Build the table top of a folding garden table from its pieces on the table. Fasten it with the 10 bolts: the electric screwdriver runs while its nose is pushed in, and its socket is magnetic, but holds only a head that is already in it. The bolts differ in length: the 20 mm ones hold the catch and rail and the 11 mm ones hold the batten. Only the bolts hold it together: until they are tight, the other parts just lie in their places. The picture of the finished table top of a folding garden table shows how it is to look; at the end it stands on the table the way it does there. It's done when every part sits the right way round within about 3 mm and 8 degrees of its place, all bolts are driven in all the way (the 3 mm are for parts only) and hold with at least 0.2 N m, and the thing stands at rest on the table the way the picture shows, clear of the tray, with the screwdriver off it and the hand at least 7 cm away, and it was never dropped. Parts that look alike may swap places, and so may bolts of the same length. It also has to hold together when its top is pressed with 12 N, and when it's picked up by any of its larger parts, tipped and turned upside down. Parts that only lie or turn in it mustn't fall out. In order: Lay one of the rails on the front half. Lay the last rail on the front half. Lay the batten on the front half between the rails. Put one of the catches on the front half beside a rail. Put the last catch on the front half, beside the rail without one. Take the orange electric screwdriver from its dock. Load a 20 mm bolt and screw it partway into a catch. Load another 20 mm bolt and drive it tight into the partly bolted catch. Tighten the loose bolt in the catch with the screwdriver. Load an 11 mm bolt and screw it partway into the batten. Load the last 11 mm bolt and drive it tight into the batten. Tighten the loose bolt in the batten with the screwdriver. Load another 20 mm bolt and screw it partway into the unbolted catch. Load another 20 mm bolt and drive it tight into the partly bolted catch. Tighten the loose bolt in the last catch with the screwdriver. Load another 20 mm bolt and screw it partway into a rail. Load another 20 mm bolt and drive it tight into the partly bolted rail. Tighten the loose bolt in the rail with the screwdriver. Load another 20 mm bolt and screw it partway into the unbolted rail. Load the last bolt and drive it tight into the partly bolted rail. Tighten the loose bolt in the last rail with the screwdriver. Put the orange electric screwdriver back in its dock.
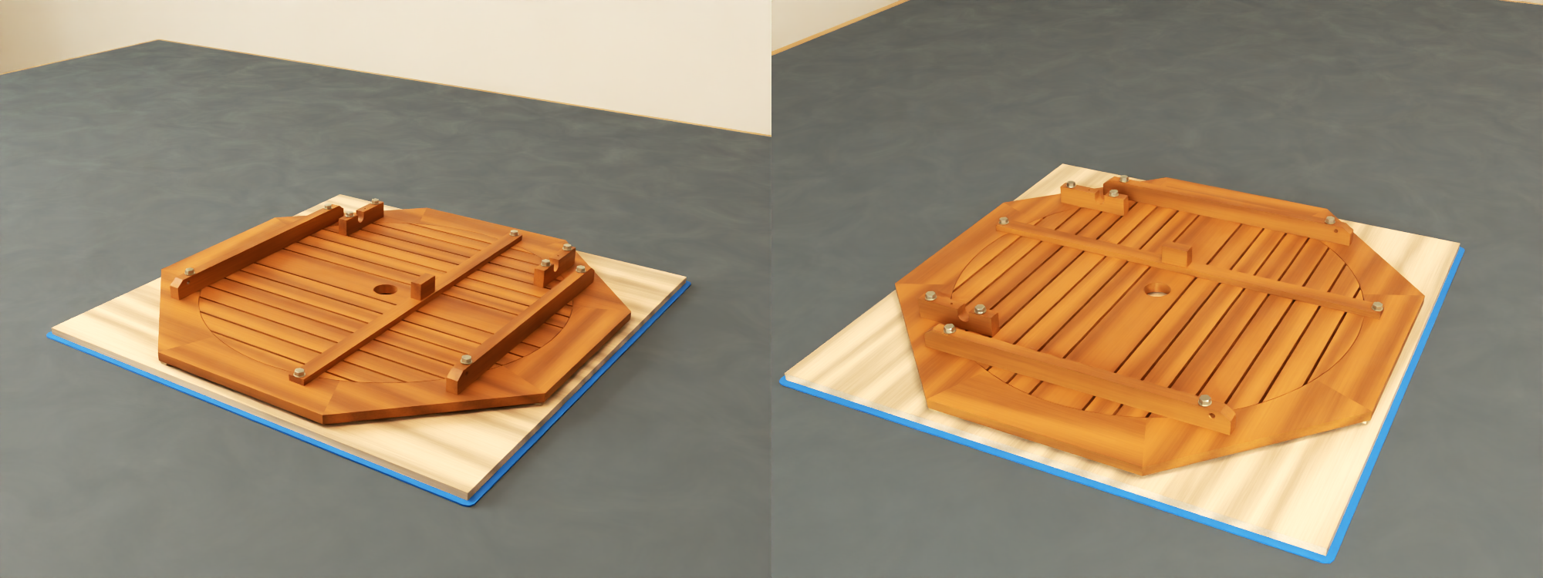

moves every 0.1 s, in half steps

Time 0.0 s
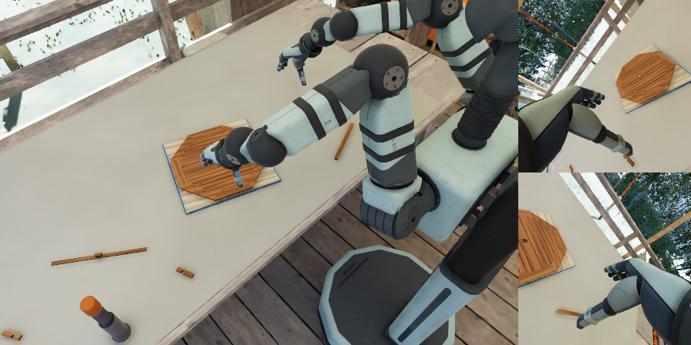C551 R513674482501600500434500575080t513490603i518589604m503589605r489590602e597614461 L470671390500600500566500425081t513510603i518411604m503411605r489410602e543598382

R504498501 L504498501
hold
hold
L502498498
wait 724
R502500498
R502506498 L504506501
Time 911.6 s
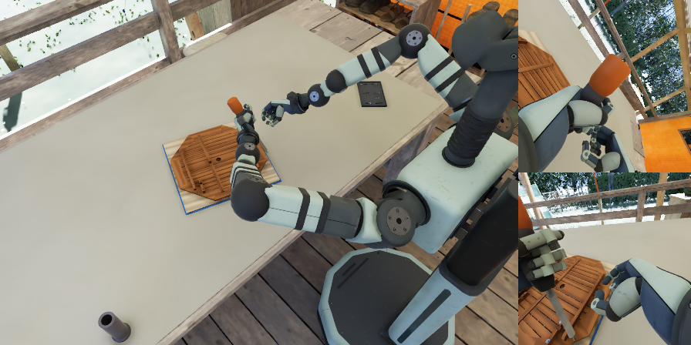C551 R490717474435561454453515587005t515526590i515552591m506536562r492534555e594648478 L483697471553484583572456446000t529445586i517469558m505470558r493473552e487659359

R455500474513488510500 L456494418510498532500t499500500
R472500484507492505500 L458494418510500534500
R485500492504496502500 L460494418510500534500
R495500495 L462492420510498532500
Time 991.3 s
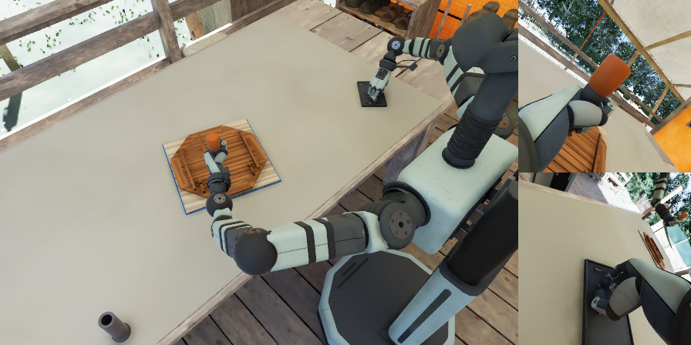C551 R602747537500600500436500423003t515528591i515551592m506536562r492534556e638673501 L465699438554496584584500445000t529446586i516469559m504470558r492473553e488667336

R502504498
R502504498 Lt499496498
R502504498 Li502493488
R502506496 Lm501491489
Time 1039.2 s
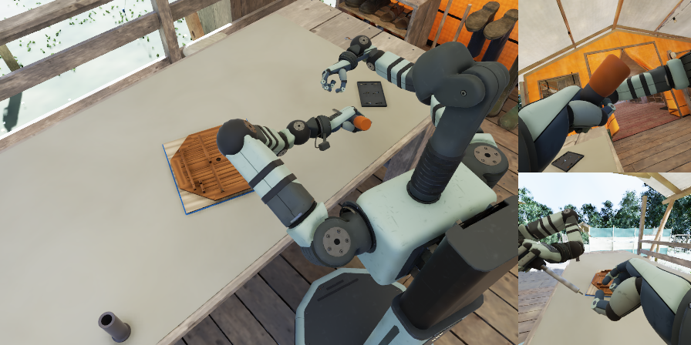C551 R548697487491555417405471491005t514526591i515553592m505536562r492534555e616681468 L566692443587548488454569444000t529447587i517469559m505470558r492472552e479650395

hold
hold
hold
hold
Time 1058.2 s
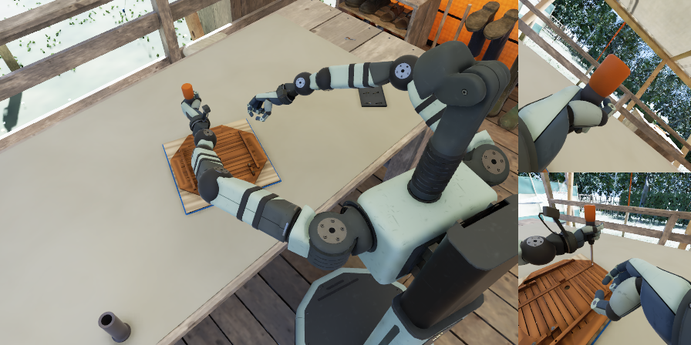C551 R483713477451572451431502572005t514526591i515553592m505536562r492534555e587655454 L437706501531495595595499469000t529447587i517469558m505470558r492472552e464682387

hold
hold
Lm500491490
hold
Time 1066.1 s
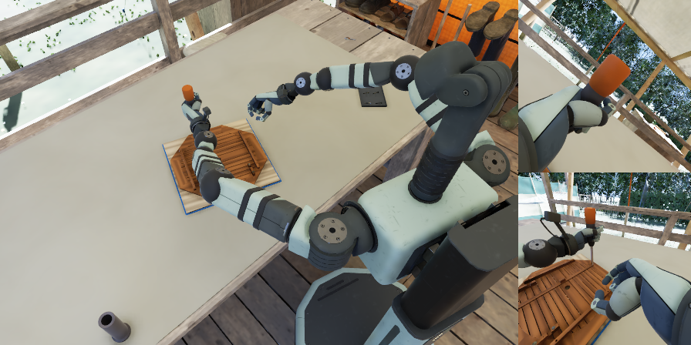C551 R484713476450572451431502572005t514526591i515553592m505536562r492534555e587655454 L437707501531495595595499469000t529447587i517469558m505470558r492473552e464684388

hold
L504512499502502500500r500490493
hold
hold
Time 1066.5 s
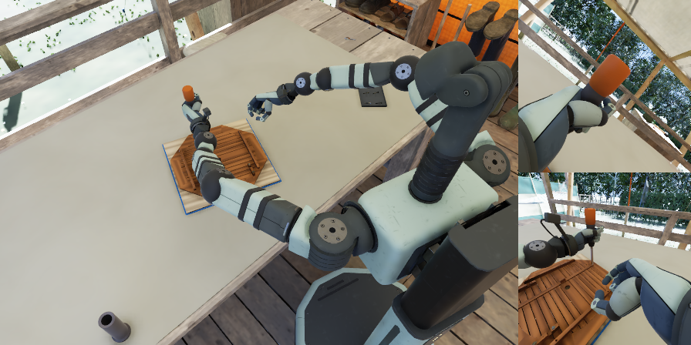C551 R484713476450572451431502572005t514526591i515553592m505536562r492534555e587655454 L437708501531494595595499468000t529447587i517469558m505470558r493472552e465684388

L502510498
hold
Lr499490493
L504510501
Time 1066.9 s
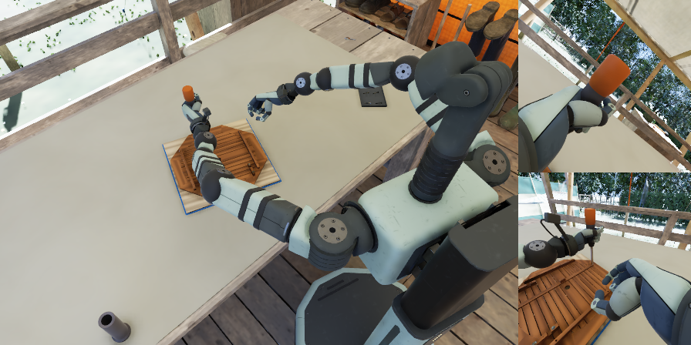C551 R484713476450572451431502572005t514526591i515553592m505536562r492534555e587655454 L437708501531495595595499468000t529447587i517469558m505470558r493472552e465684388

hold
L502512498
hold
Lm500491490
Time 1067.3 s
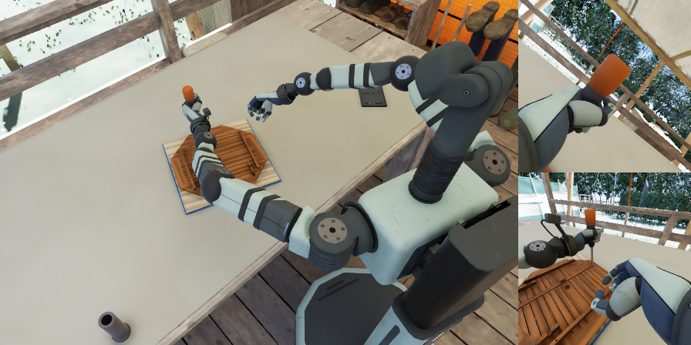C551 R484713476450572451431502572005t514526591i515553592m505536562r492534555e587655454 L437708501531495595595499468000t529447587i517469558m505470558r493472552e465684388

hold
Lr498490493
hold
hold
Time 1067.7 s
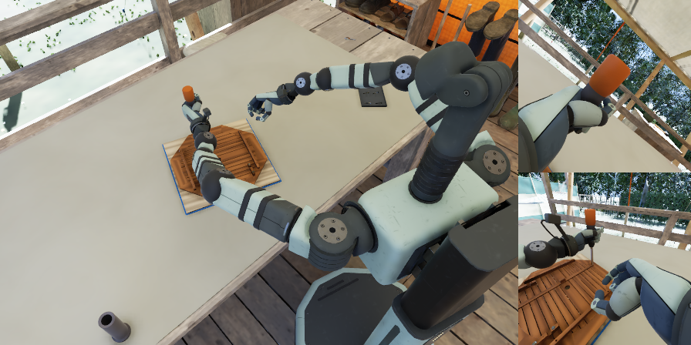C551 R484713476450572451431502572005t514526591i515553592m505536562r492534555e587655454 L437708501531495595595499469000t529447587i517469559m505470558r492472552e465685388

Li501492488e510500515
hold
hold
hold
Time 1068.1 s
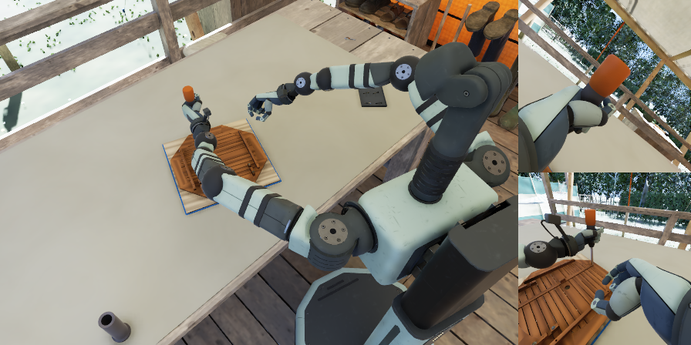C551 R484713477450572451431502572005t514526591i515553592m505536562r492534555e587655454 L437708501531495595595499468000t529447587i517469559m505470558r492472552e465683389

Lr500490493
hold
hold
hold
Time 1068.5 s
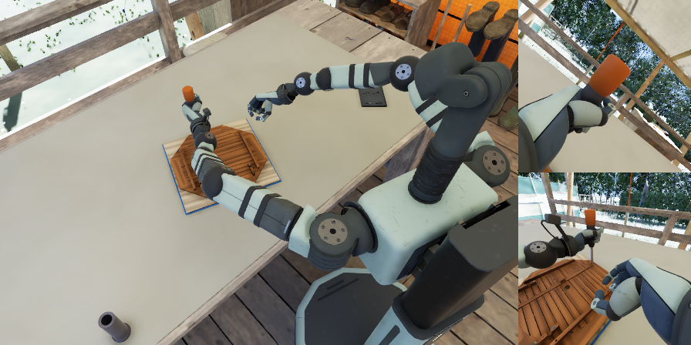C551 R484713477450572451431502572005t514526591i515553592m505536562r492534555e587655454 L437708501531495595595499468000t529447587i517469559m505470558r492472552e465683389

L502510498
hold
hold
L502510498
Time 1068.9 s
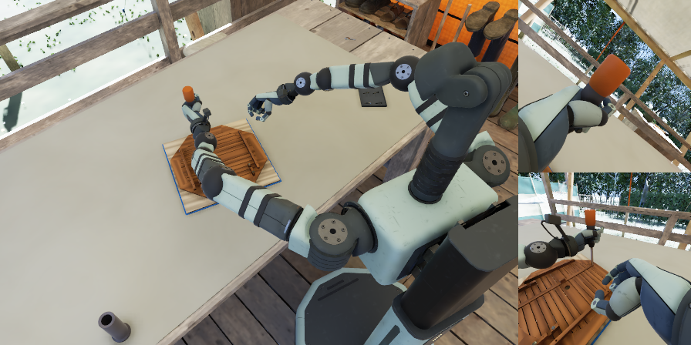C551 R484713476450572451431502572005t514526591i515553592m505536562r492534555e587655454 L437708501531495595595499468000t529447587i517469559m505470558r492472552e465683389

hold
L502512498
hold
hold
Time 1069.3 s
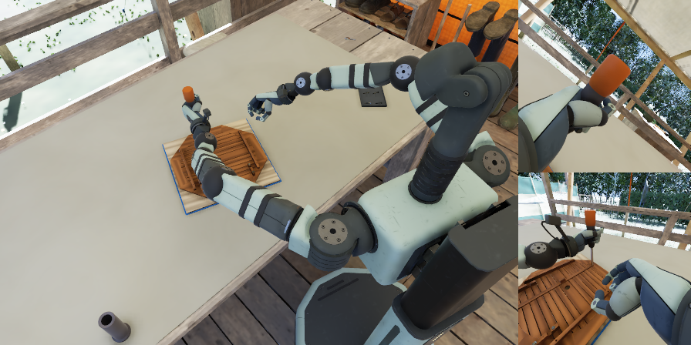C551 R484713476450572451431502572005t514526591i515553592m505536562r492534555e587655454 L437709501531495595595499468000t529447587i517469559m505470558r492472552e465683389

hold
hold
Lr499490493
hold
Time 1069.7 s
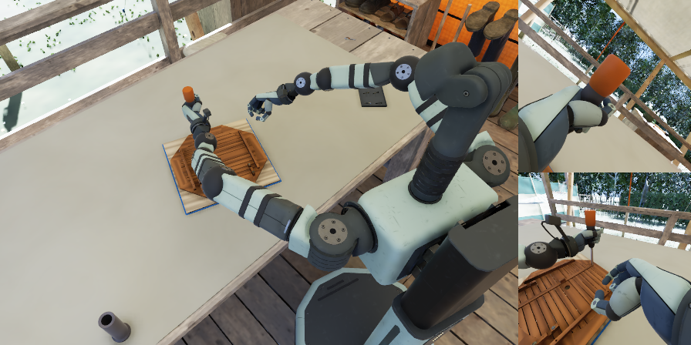C551 R484713477450572451431502572005t514526591i515553592m505536562r492534555e587655454 L437709501531495595595499468000t529447587i517469559m505470558r492472552e466683389

L502510498
L502512498
hold
hold
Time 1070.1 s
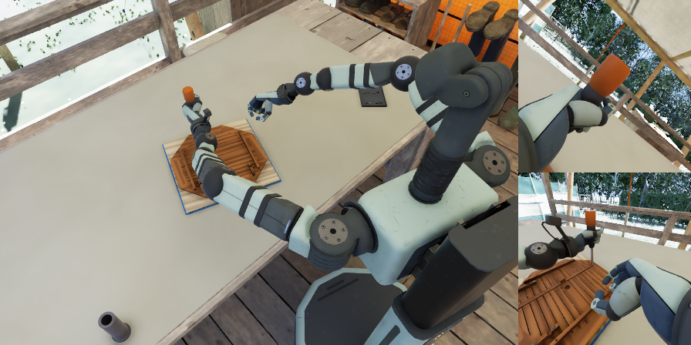C551 R484713476450572451431502572005t514526591i515553592m505536562r492534555e587655454 L437709501531495595595499469000t529446587i517469559m505470558r492472554e466683389

hold
hold
L502510498502500498500
Lr499491491
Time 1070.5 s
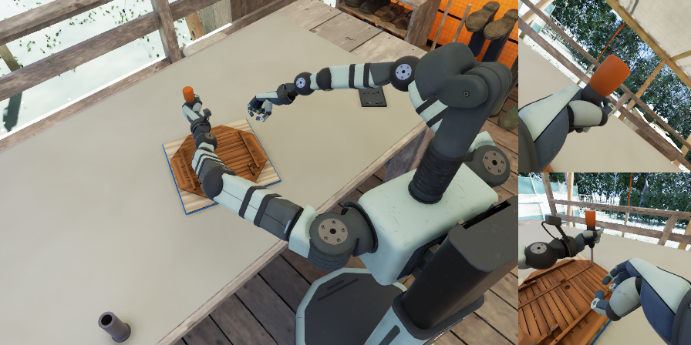C551 R484713476450572451431502572005t514526591i515553592m505536562r492534555e587655454 L437709501531495595595499469000t529446587i517469559m505470558r492472554e466683389

hold
L502512498
hold
hold
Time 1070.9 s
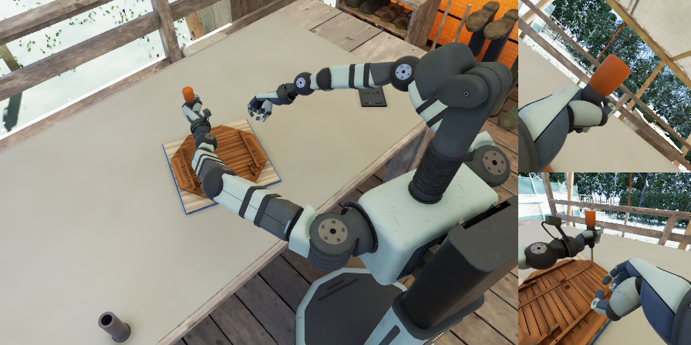C551 R484713476450572451431502572005t514526591i515553592m505536562r492534555e587655454 L437709501531495595595499469000t529446587i517469559m505470558r492472553e466683389

Lr499491491
hold
hold
Lr499491490
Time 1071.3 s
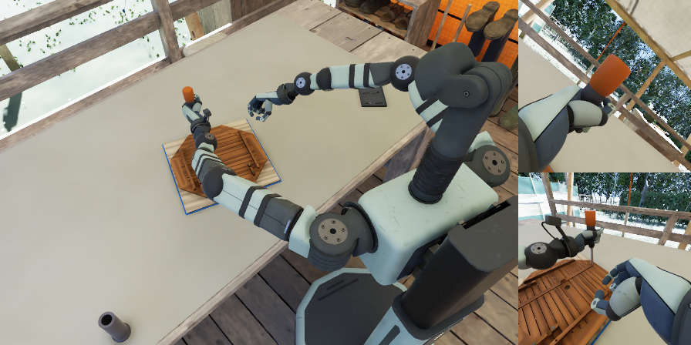C551 R484713476450572451431502572005t514526591i515553592m505536562r492534555e587655454 L437709501531495595595499469000t529446587i517469559m505470558r492472553e466683389

L502510498
hold
hold
hold
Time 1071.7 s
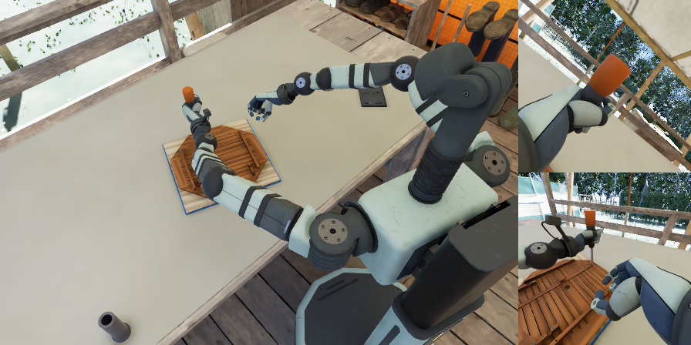C551 R484713477450572451431502572005t514526591i515553592m505536562r492534555e587655454 L437709501531494595595499469000t529446587i517469559m505471557r492472552e466683389

Li501493487
hold
Le514500518
Re498504502 Lm499490491
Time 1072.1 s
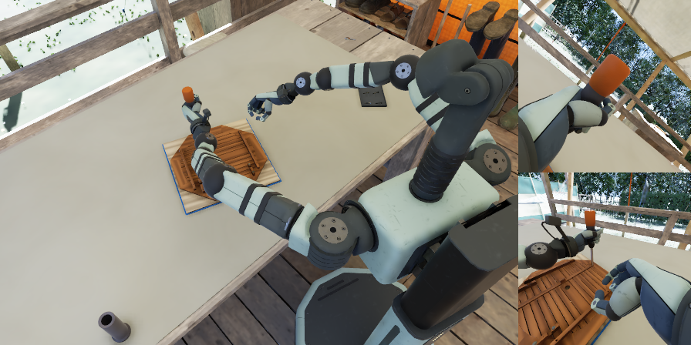C551 R484712477450572451431502572005t514526591i515553592m505536562r492534555e587655454 L437708501531494595595499469000t529446587i517469559m505471557r492472552e466682390

hold
L502514498r499490492
Lm500490491
hold
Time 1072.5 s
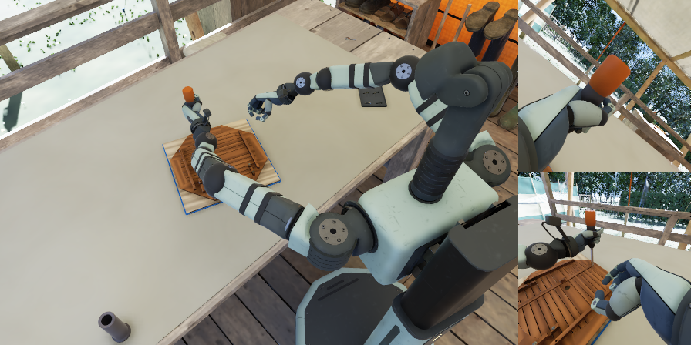C551 R484713476450572451431502572005t514526591i515553592m505536562r492534555e587655454 L437709501531494595595499469000t529446587i517469559m504471557r492472552e466682390

hold
hold
hold
hold
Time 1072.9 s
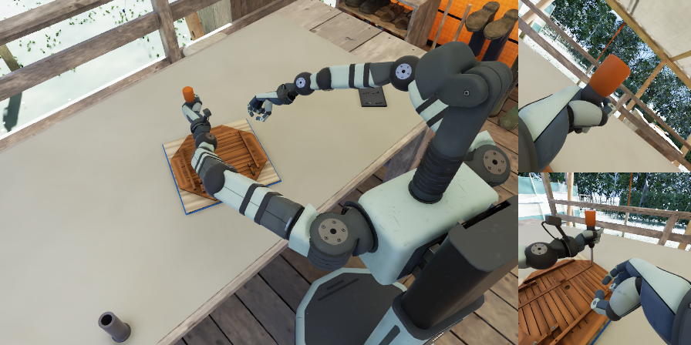C551 R484713476450572451431502572005t514526591i515553592m505536562r492534555e587655454 L437709501531494595595499469000t529446587i517469559m504471557r492472552e466682390

hold
Lm500490492
hold
hold
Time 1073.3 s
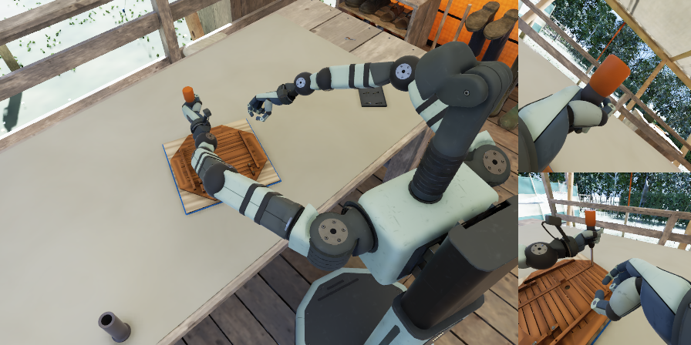C551 R484713476450572451431502572005t514526591i515553592m505536562r492534555e587655454 L437709501531495595595499469000t529446587i517469559m504470558r492472552e466682390

hold
Lm501490491
hold
hold
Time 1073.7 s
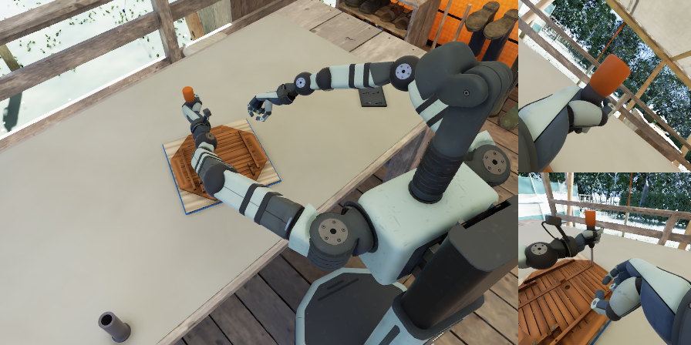C551 R484713476450572451431502572005t514526591i515553592m505536562r492534555e587655454 L437709501531495595595499469000t529446587i517469559m505469558r492472552e466682390

Lm500491490
hold
hold
hold
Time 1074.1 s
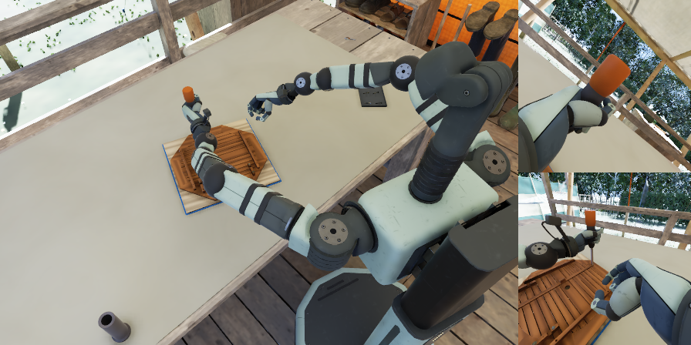C551 R484713476450572451431502572005t514526591i515553592m505536562r492534555e587655454 L437709501531495595595499469000t529446587i517469559m505470558r492472552e466682390

hold
hold
Lm500491489
hold
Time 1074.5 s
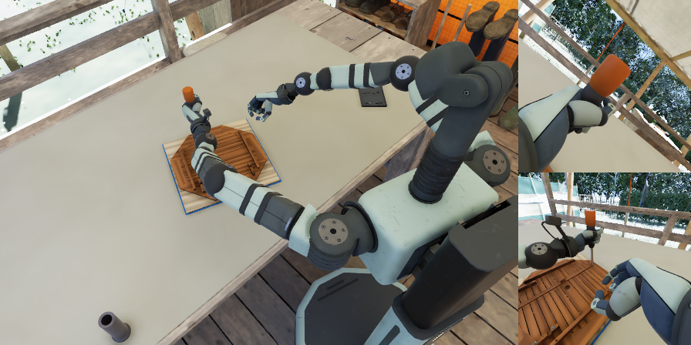C551 R484713476450572451431502572005t514526591i515553592m505536562r492534555e587655454 L437709501531495595595499469000t529446587i517469559m505470558r492472552e466682390

hold
hold
Lr500490492
hold
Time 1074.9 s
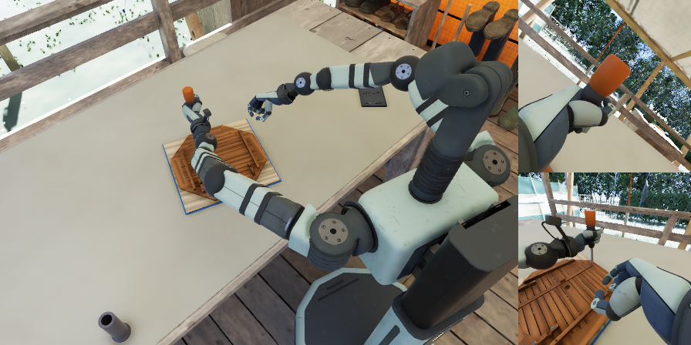C551 R484713476450572451431502572005t514526591i515553592m505536562r492534555e587655454 L437709501531494595595499469000t529446587i517469559m505470558r492472552e466682390

hold
Lm499491489
hold
hold
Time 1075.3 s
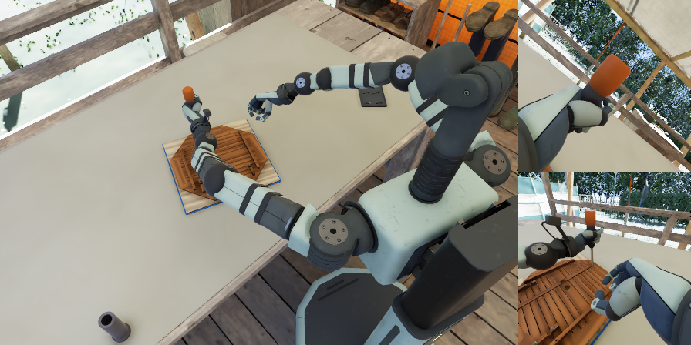C551 R484713476450572451431502572005t514526591i515553592m505536562r492534555e587655454 L437709501531494595595499469000t529446587i517469559m504470558r493472552e466682390

hold
hold
Lm500491489r499490493
hold
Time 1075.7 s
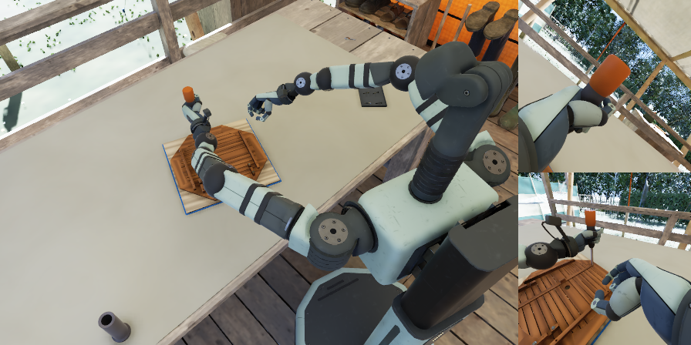C551 R484713476450572451431502572005t514526591i515553592m505536562r492534555e587655454 L437709501531494595595499469000t529446587i517469559m504470558r493472552e466682390

hold
hold
hold
Li502493487
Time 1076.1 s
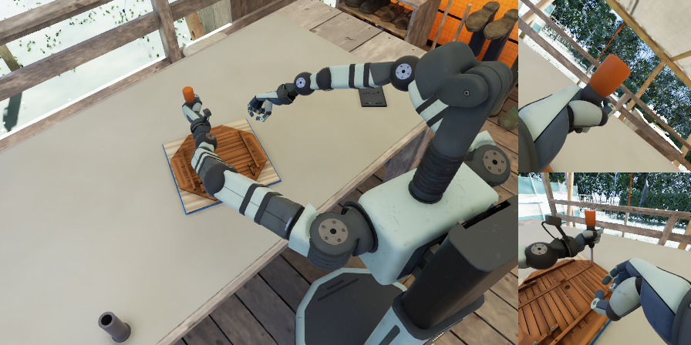C551 R484713476450572451431502572005t514526591i515553592m505536562r492534555e587655454 L437709501531495595595499469000t529446587i517469559m504470558r492472552e466682390

Lm501491489
hold
Lr498490492
hold
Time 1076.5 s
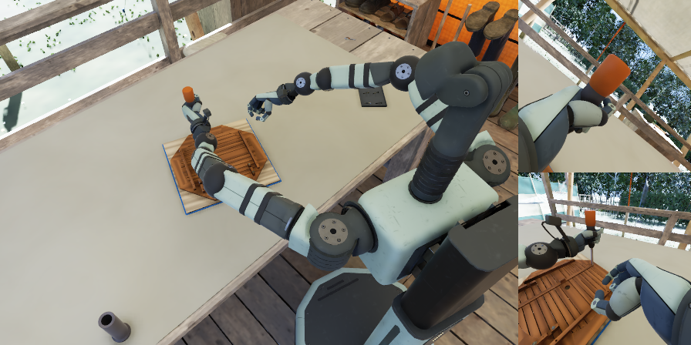C551 R484713476450572451431502572005t514526591i515553592m505536562r492534555e587655454 L437709501531495595595499469000t530447587i517469559m505470558r492472552e466682390

Lm500491489
hold
Li501493487
hold
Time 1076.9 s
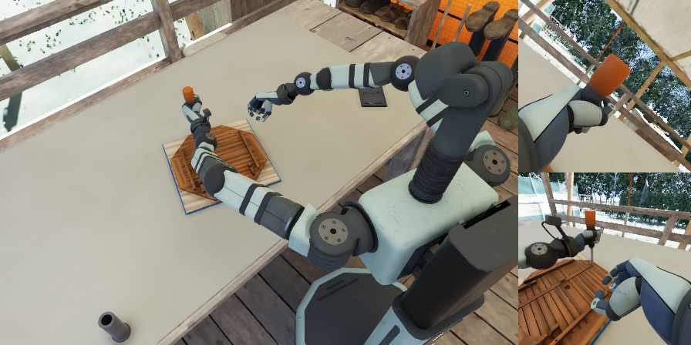C551 R484713476450572451431502572005t514526591i515553592m505536562r492534555e587655454 L437709501531495595595499469000t530447587i517470558m505470558r492472552e466682390

hold
Lr500490493
hold
hold
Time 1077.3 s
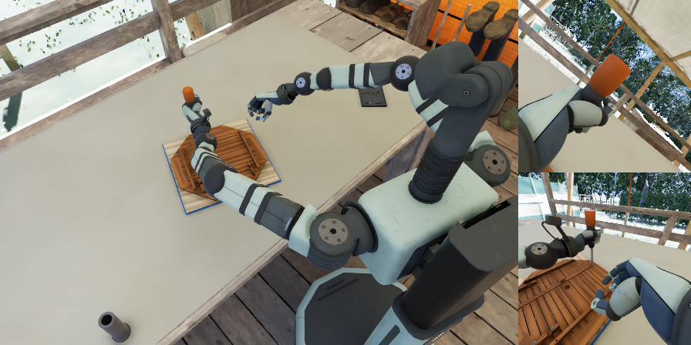C551 R484713476450572451431502572005t514526591i515553592m505536562r492534555e587655454 L437709501531495595595499469000t529447587i517470558m505470558r492472552e466682390

Lm499491489
hold
hold
hold
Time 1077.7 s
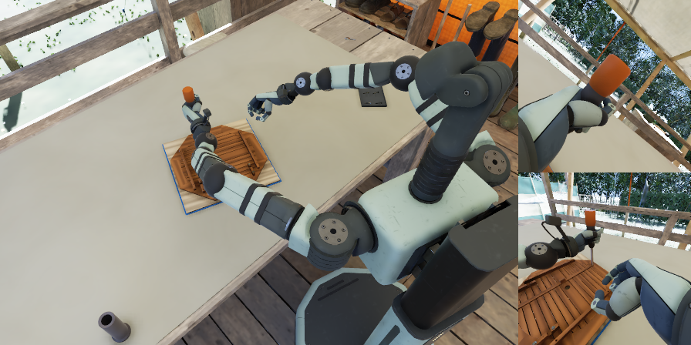C551 R484713476450572451431502572005t514526591i515553592m505536562r492534555e587655454 L437709501531495595595499469000t529447587i517470558m504470558r492472552e466682390

Li501492488m500491489
L502508498
L502502498500500500500
L502496498498500500500r499490492
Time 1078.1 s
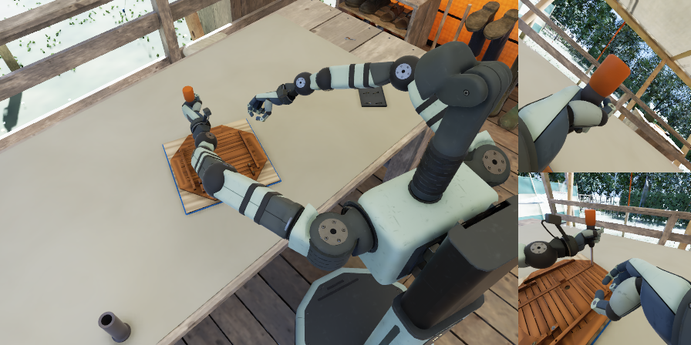C551 R484713477450572451431502572005t514526591i515553592m505536562r492534555e587655454 L437708501531495595595499469000t529447587i517469559m504470558r492472553e466681390

L502488498
L505480491502502500500
L513466475502508502500
L524462455502514502500m501491489e482460467
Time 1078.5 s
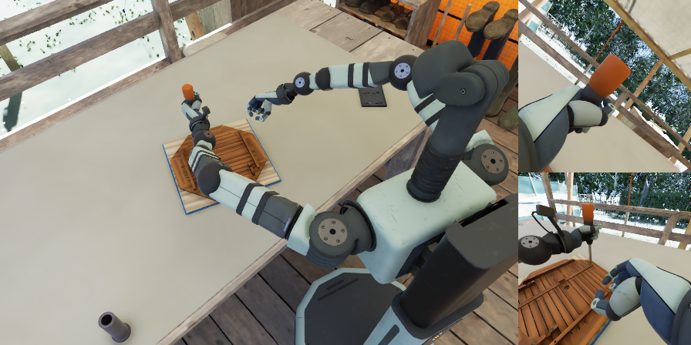C551 R483713477451572451431502572005t514526591i515553592m505536562r492534555e587655454 L438704498534495594594499465000t529447587i517469559m504470558r492472552e464677387

L535476432500520500500
L538488420500524502500
L541492417498526502500
L541492415498528500500
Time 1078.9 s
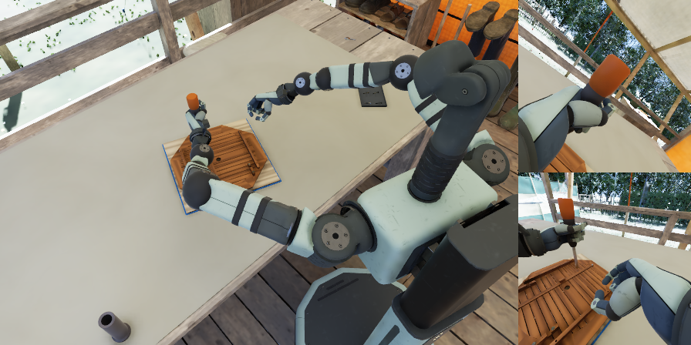C551 R483713477451572451431502572005t514526591i515553592m505536562r492534555e587655454 L445702483547495588588499453000t529447587i517469559m505470558r492472552e459669374

L543492413500528500500
L543494413500528502500m500491489
L544490411500528502500
L542488411500528502500
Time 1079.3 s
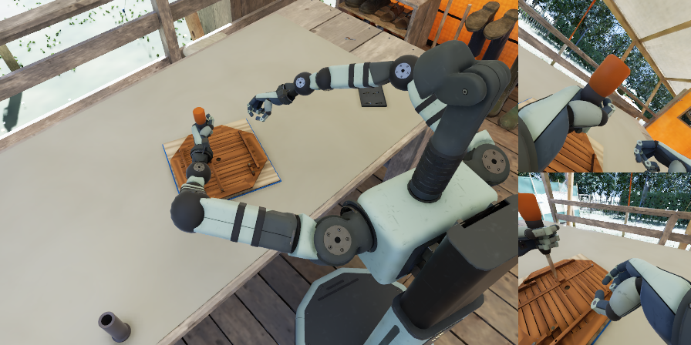C551 R483713477451572451431502572005t514526591i515553592m505536562r492534555e587655454 L454701464563495577577499437000t529447587i517469558m505470558r492472552e455666359

L542488413500530502500
L543488415500530502500
L543488415500528502500
L543490419498526502500
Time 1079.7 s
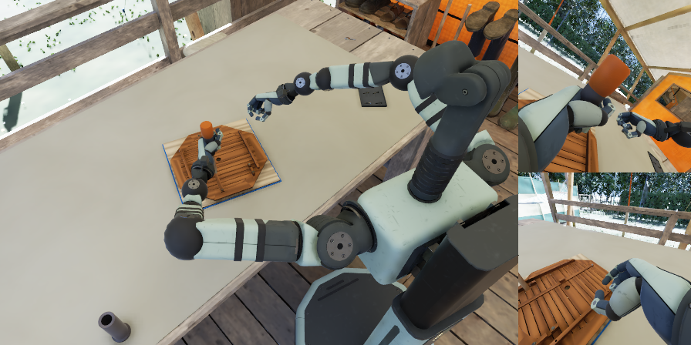C551 R483713477451572451431502572005t514526591i515553592m505536562r492534555e587655454 L464698444579495562562500421000t529447587i517469558m505470558r492472552e454664343

L537498428498524502500
L527510447500518502500
L516526470500510502500
L509532489
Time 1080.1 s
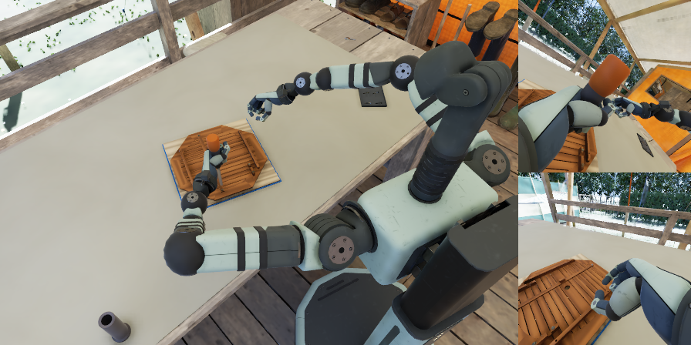C551 R483713477450572451431502572005t514526591i515553592m505536562r492534555e587655454 L469702434584496554554500416000t529447587i517469558m505470558r492472552e455665336

L504528497e496528503
L502518498500502500500
hold
hold
